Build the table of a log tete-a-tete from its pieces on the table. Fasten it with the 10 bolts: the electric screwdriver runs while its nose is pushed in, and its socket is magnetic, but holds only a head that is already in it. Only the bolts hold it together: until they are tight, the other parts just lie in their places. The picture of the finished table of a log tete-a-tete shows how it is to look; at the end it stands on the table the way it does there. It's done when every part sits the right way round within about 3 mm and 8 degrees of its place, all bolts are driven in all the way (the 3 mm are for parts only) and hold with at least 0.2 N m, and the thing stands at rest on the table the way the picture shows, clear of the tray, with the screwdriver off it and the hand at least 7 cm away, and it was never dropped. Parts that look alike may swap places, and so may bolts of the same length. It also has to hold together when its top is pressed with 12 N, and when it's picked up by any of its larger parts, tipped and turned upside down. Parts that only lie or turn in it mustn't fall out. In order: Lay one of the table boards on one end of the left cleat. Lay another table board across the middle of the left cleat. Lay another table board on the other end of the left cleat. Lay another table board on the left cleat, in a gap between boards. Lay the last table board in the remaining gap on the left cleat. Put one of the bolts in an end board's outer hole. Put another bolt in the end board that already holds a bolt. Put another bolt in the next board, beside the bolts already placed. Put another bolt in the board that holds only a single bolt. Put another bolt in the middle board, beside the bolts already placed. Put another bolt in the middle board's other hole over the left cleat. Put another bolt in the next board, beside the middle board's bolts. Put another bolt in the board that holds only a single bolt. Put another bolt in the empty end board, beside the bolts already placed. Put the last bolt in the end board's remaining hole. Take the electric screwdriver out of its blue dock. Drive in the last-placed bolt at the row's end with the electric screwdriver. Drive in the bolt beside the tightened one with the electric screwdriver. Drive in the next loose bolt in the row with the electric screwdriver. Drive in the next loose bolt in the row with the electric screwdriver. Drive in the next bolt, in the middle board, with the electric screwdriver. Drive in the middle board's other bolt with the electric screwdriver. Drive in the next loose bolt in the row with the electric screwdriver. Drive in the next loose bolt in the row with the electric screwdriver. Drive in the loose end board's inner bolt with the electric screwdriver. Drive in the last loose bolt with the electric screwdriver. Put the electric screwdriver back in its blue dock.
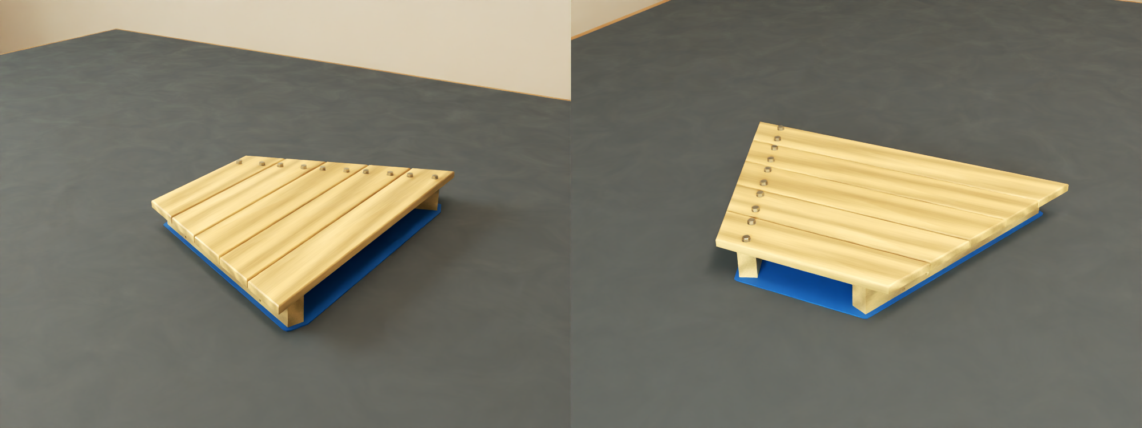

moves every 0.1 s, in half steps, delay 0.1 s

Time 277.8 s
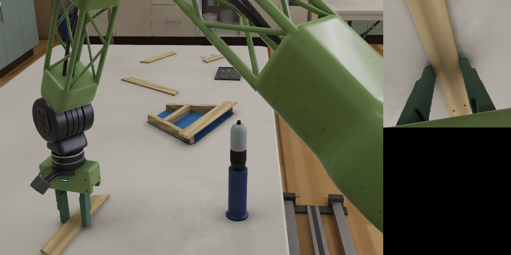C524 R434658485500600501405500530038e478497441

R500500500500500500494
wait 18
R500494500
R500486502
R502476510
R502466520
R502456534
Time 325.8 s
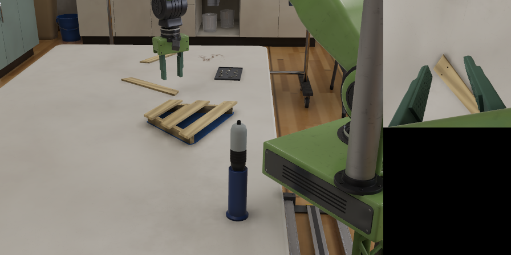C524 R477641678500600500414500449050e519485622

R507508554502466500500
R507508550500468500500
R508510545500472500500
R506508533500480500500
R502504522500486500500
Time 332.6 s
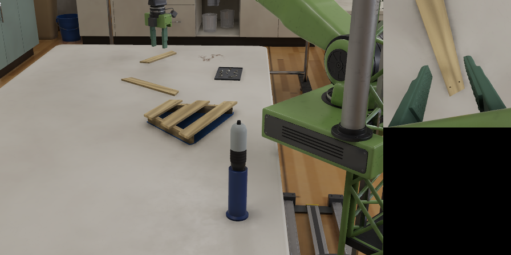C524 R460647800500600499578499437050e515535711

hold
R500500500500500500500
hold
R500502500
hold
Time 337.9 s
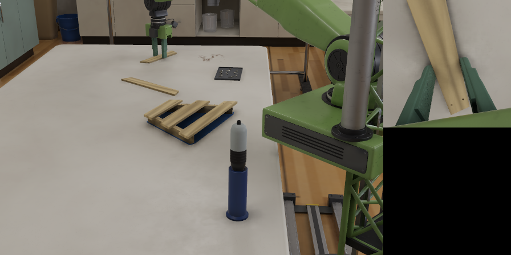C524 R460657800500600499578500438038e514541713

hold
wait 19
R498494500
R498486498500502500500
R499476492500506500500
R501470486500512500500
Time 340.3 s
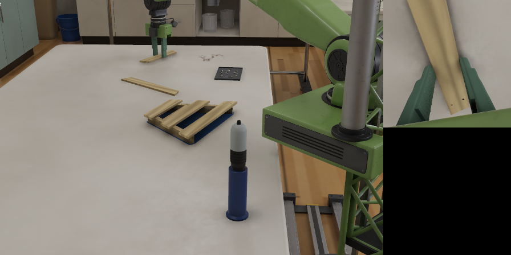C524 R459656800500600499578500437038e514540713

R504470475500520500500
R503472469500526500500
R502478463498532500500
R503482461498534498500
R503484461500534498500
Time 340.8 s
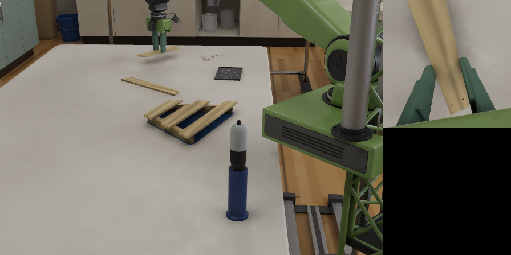C524 R460649793500600499564500423038e515530709

R501482461500534500500
R503482459500534500500
R503484461500534500500
R503486461500534500500
R503488461498534500500
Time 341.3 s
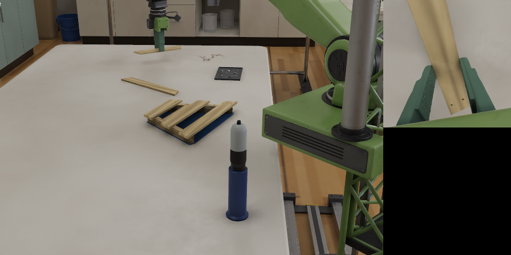C524 R461645781500600500534500406038e515516702

R505488459498534500500
R505490459500532500500
R503490461500532500500
R503492461500534500500
R503494461498534498500
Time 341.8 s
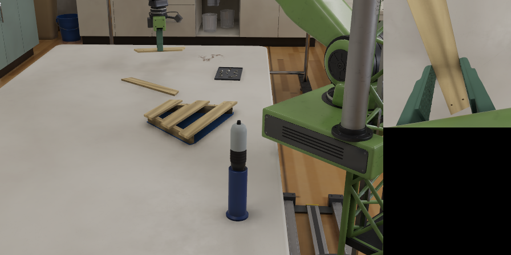C524 R462642772499600500507500400038e515509697

R505492460498534500500
R506494462500534500500
R506494462500534500500
R503494461500534500500
R505498460500532500500
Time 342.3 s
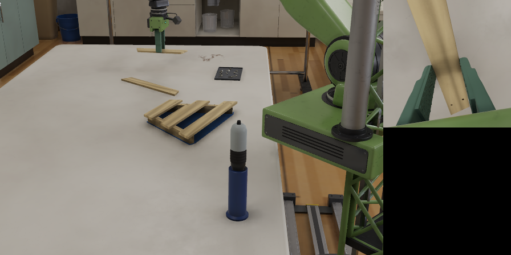C524 R463641762499600500475500403038e515502691

R504498463500530500500
R503498469498526500500
R502500479498518498500
R502502489500510498500
R501502494500504500500
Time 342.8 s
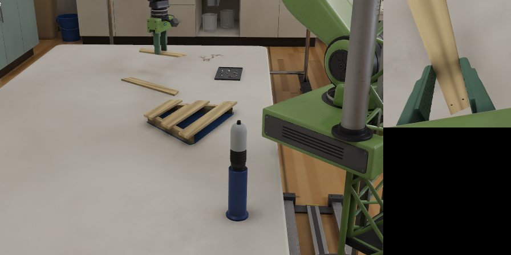C524 R464640753499600500452500413038e515497687

R500500498
hold
hold
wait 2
B498503499
B493508498
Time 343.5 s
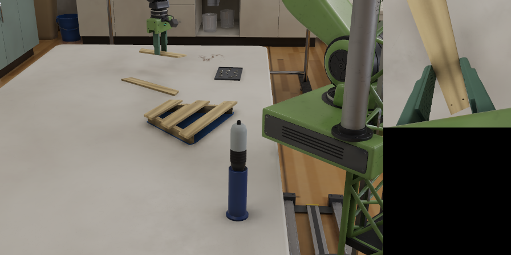C524 R464640753499600500450500413038e515497687

B485515496
B478523493
B472530491
B466535489
B461539488
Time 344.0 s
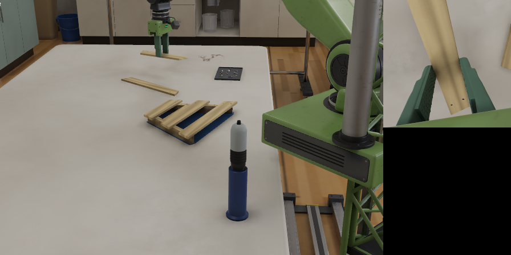C524 R466640743499600500448499414038e516497676

B456543487
B453546486
B450548485
B449547485
B449547485
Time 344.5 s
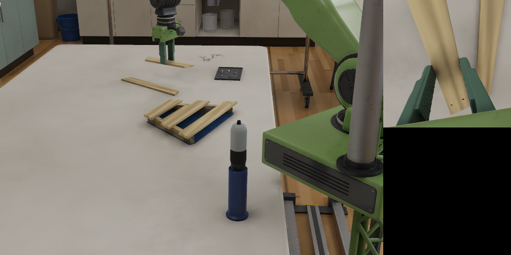C524 R472640717499600500444500417038e519497648

B450545485
B451542486
B454539487
B459535488
B464529490
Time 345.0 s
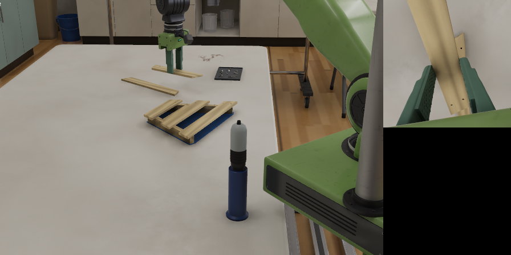C524 R479640689499600500440500420038e522497617

B470523492
B478518494
B485512496
hold
hold
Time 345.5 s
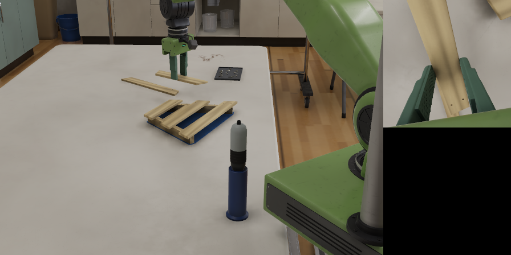C524 R483640674499600500438500422038e524497601

hold
hold
hold
hold
hold
hold
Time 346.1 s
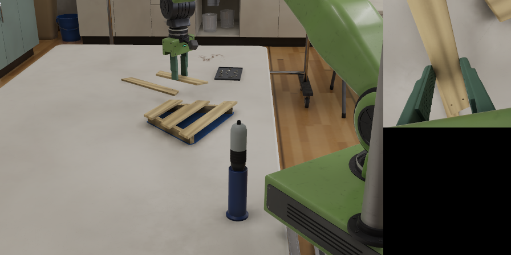C524 R484640673499600500438500422038e524497601

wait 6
R500498498500502500500
R499498492500506500500
R499494484500514500500
R498492476500520500500
R499490470500526500500
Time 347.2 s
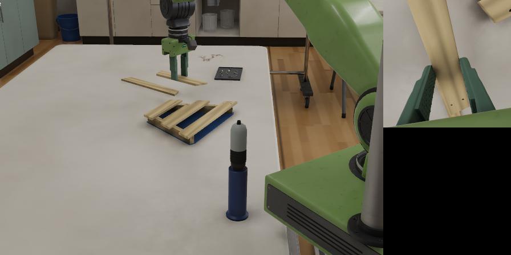C524 R483640671499600500432500427038e524496600

R498490464500532500500
R497492460500534500500
R497494458500534500500
R497496460498534500500
R497496460498536500500
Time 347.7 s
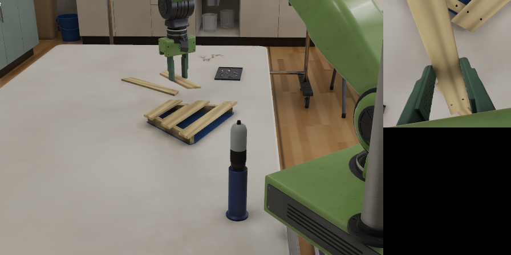C524 R483638660499600501412500452038e523489593

R497498460500536500500
R497498458500534498500
R497496460500534498500
R495496462500534500500
R495500460500534500500
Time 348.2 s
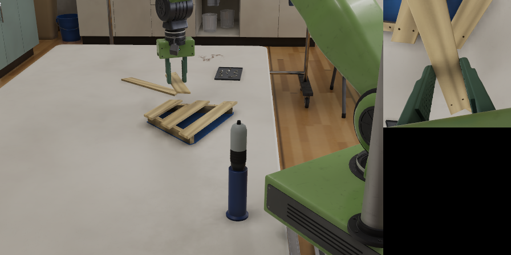C524 R482637651500600501402500480038e522485589

R497502460500534500500
R497506460498534500500
R497502460498534500500
R497504460500534500500
R495506460500534500500
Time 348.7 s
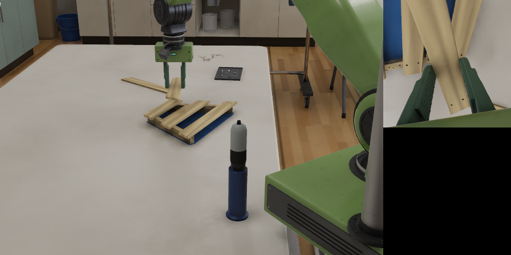C524 R481638640500600501401500512038e520482584

R497508460500536500500
R495508460500536500500
R497510462500532500500
R498518466500528500500
R497526474500522500500
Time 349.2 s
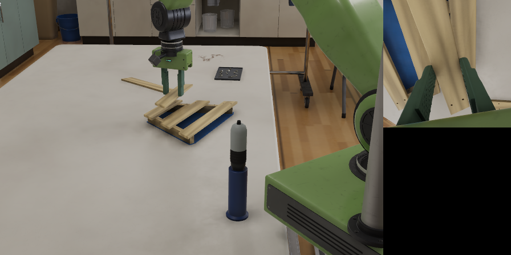C524 R480641629500600501410500544038e517480579

R497532482500514500500
R498532490500508500500
R499526496
R500514498
hold
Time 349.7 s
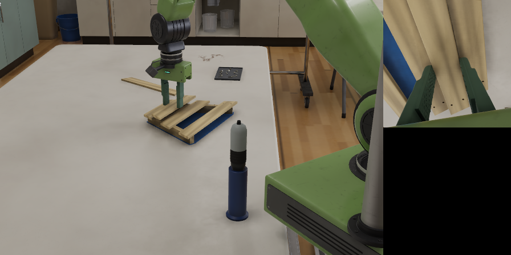C524 R480648626500600501414500550038e514483581

R500502500
hold
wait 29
R500504500
R500506500
R500510500
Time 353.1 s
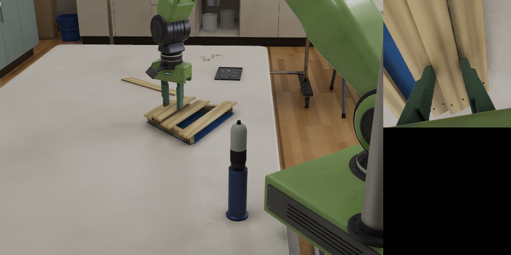C524 R480648626500600501414499550038e514484582

R500510500
R500508500
R500504500
hold
hold
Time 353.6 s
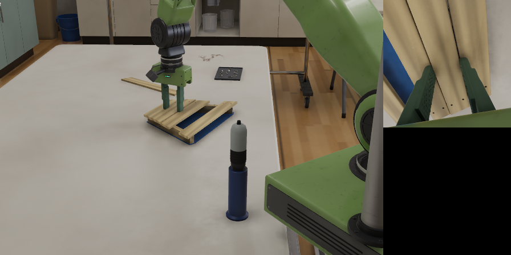C524 R480650626500600501414500550038e513485583

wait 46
R500500500500500500515
R500500500500500500507
hold
hold
R500500502
R501494504
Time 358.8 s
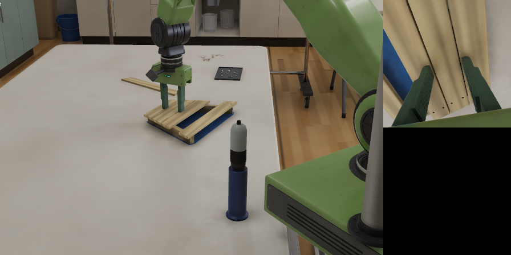C524 R480650626500600501414500550045e513485582

R499484508500504500500
R496472513500510500500
R492470524500518500500
R489472539500524500500
R486478549500530500500
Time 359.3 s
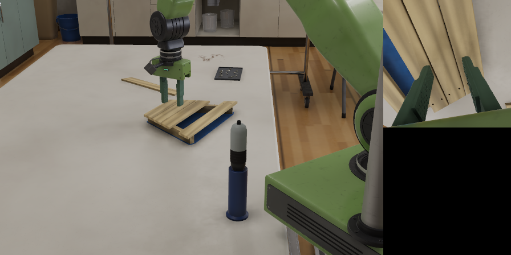C524 R479645630500600501419500558045e515483582

R483482556500536500500
R484486558500538500505
R484490560500538500500
R484492558500536500500
R482492556500536500500
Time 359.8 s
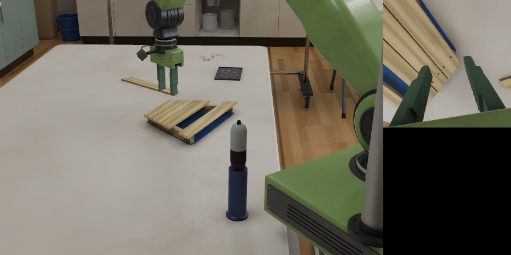C524 R475641644501600501439500580050e516486586

R483494556500538500500
R484494558500538500500
R484496560502536500500
R484496558502536502500
R482500558500538502500
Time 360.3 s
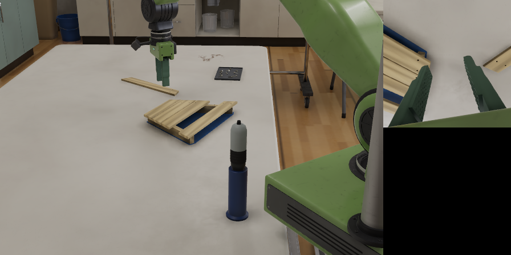C524 R471639661501600500473500596050e516495593

R482500558500538500500
R482500558500536500500
R482502558502536500500
R482502558502538500500
R482504556500538500500
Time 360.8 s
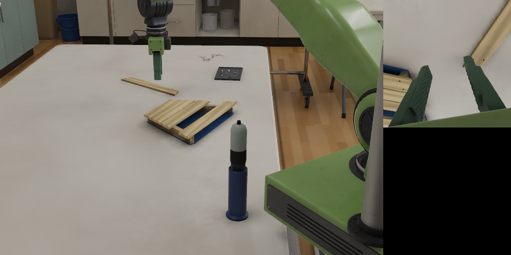C524 R466639676501600500507500600050e514505601

R483506556500536500500
R484506558500536500500
R480506558502538502500
R480508558502538502500
R482510558500536500500
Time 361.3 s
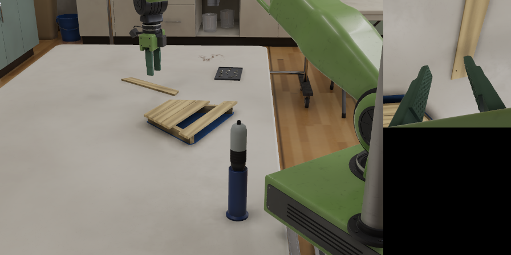C524 R462640690501600500538500592050e513515607

R484516558500536500500
R487520551502532500500
R489522541502526500500
R491522528500518500500
R497520515
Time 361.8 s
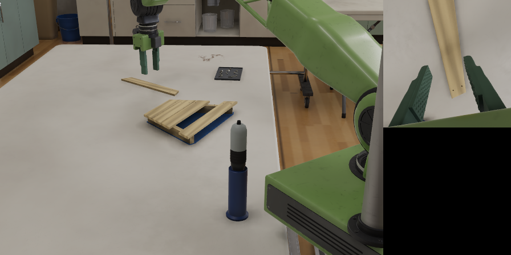C524 R458644703501600500564499577050e511531614

R499514506
R500506502502502502500
hold
R500500500500500500500
hold
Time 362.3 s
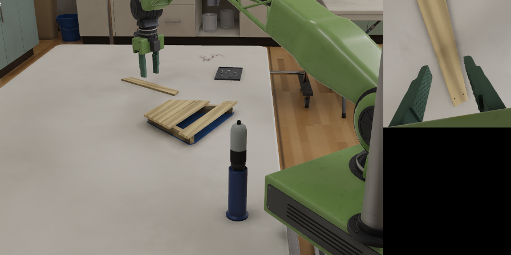C524 R457647705501600500568499574050e510535616

hold
hold
hold
R500500500
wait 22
R500502500
R500508500
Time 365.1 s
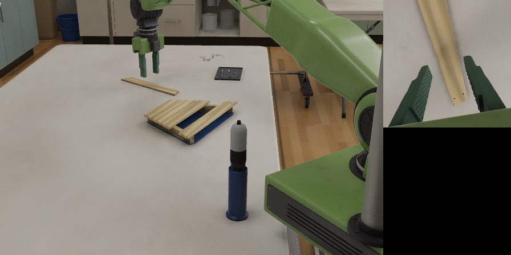C524 R457647705501600500567500574050e510535616

R502518500
R500532500
R500540500
R500538500
R500526500
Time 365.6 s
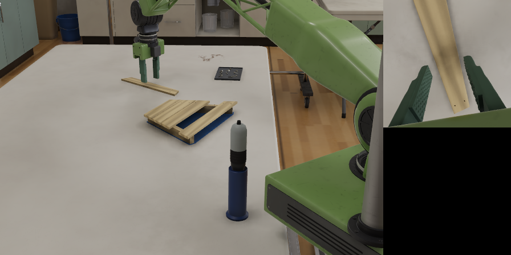C524 R457654705501600500567500574050e509539617

R500516500
R500512500
hold
R500502500
hold
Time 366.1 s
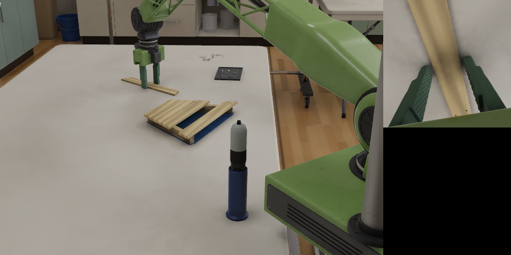C524 R457658705501600500567500574050e509541618

hold
hold
R500500500500500500482
hold
hold
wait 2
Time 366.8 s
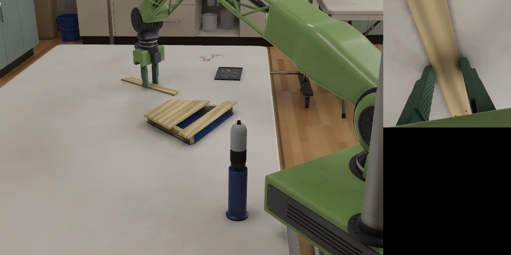C524 R457658705501600500567500574038e509541618

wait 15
R500494500
R502486500500498500500
R505476491500494500500
R509468480500488500500
R516464465500480500500
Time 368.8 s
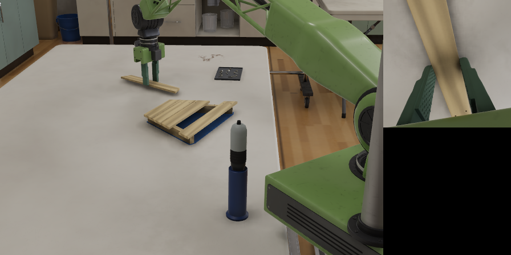C524 R458654704501600500565500576038e510539617

R524464451500474500500
R526470443500468500500
R528476438500464500500
R530480438498464498500
R532480438498464498500
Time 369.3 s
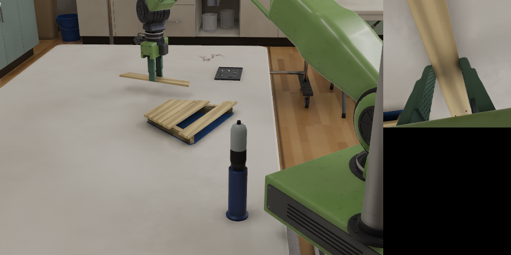C524 R464647690501600501542499591038e513520610

R530480438500464500500
R529480436500464500500
R529482436498464498500
R527486436498464498500
R528488438500464500500
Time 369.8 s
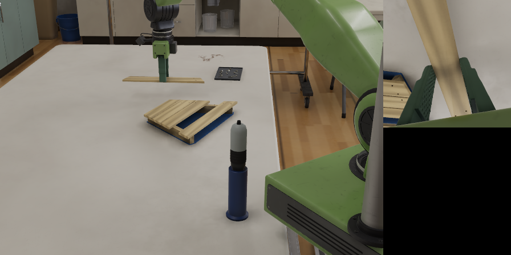C524 R472642674501600500509499600038e517503601

R528488438500464500500
R530488438500464500500
R529490436498464498500
R529492436498464498500
R527496436500464500500
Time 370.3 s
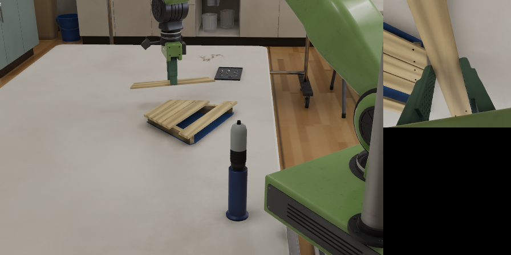C524 R480639657501600501476499597038e520491593

R529496436500464500500
R530494438500464498500
R530496438498466498500
R529500436498466500500
R531500434500464500500
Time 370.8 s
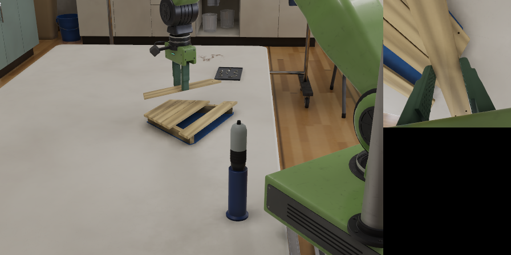C524 R487638640501600501446500584038e523481585

R531500434500464500500
R529502434500464498500
R527506436498464498500
R522516443498468500500
R522522453500472500500
